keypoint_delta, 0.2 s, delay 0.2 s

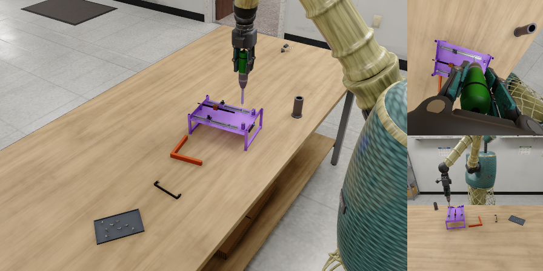R 133 661 1294, 1 100 0, 88 -1 -47, 35. Base. Camera 946, -2 61 79, 100 3 0

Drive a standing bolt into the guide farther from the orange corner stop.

R500522501508499496491500505 B500500500
